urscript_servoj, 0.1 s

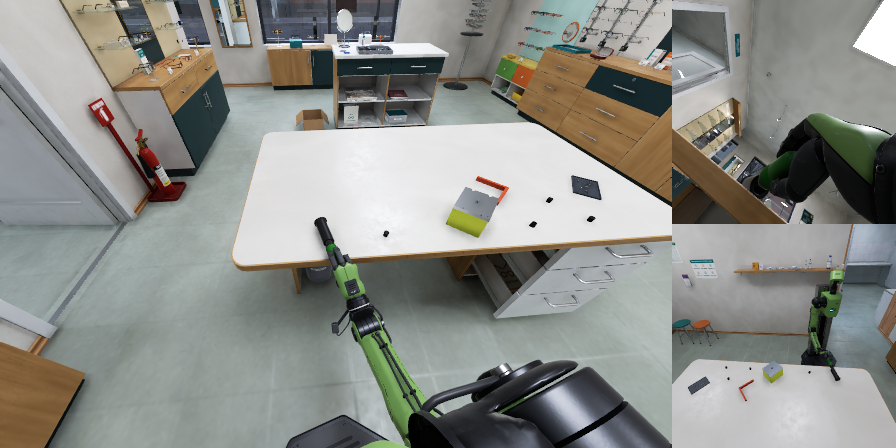R joints -4 3 79 40 -5, 556 -179 805, 98 -6 -21, 22 13 97, 29, tips 15 21 124, 23 64 124, 5 65 124, -10 43 56. Torso joints 648. Base. Head -20 45. Camera 128 -28 1405, 66 -24 -71, -34 -94 0
servoj([-0.0673, 0.0596, 1.3735, 0.6949, -0.0876])
rq_move(179)
set_thumb([0.015, 0.021, 0.124])
set_index([0.023, 0.064, 0.124])
set_middle([0.005, 0.065, 0.124])
set_ring([-0.010, 0.043, 0.056])
set_torso([0.648])
set_base([0.000, 0.000, 0.0000])
set_head([-0.3475, 0.7857])

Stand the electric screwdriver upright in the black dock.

servoj([-0.0810, 0.0633, 1.4439, 0.6141, -0.0842])
rq_move(220)
set_thumb([0.018, 0.055, 0.113])
set_index([0.022, 0.054, 0.121])
set_middle([0.006, 0.055, 0.120])
set_base([0.000, 0.000, -0.0001])
set_head([-0.3487, 0.7863])
